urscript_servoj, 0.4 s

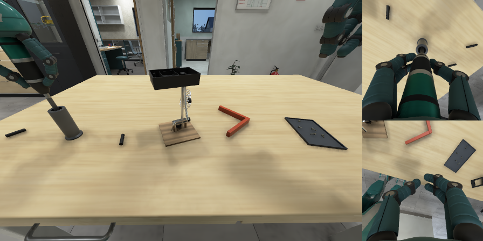R joints 93 77 -66 112 101 -93 125, 432 -255 257, 0 -1 -100, 37 -93 1, 6, tips 0 -13 146, 12 11 146, -12 11 147. L joints 97 81 -90 95 102 -76 -26, 492 357 181, 1 -1 -100, -51 86 -1, 23, tips 0 20 144, 12 -21 146, -12 -20 146. Torso joints 465. Base. Head 0 35. Camera 195 0 271, 82 0 -57, 0 -100 0
servoj([1.6165, 1.3524, -1.1477, 1.9572, 1.7662, -1.6223, 2.1773]) # right
rq_move(242) # right
set_thumb([0.000, -0.013, 0.146]) # right
set_index([0.012, 0.011, 0.146]) # right
set_middle([-0.012, 0.011, 0.147]) # right
servoj([1.6968, 1.4084, -1.5692, 1.6587, 1.7743, -1.3232, -0.4600]) # left
rq_move(208) # left
set_thumb([0.000, 0.020, 0.144]) # left
set_index([0.012, -0.021, 0.146]) # left
set_middle([-0.012, -0.020, 0.146]) # left
set_torso([0.465])
set_base([0.000, 0.000, 0.0000])
set_head([0.0011, 0.6126])

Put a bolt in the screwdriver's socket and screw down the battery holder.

servoj([1.6039, 1.3452, -1.1555, 1.9514, 1.7603, -1.6147, 2.1728]) # right
set_thumb([0.000, -0.012, 0.146]) # right
set_middle([-0.012, 0.010, 0.147]) # right
servoj([1.8096, 1.4320, -1.5167, 1.6177, 1.8456, -1.4956, -0.4871]) # left
rq_move(238) # left
set_thumb([0.000, -0.005, 0.133]) # left
set_index([0.012, 0.000, 0.138]) # left
set_middle([-0.012, -0.001, 0.139]) # left
set_torso([0.468])
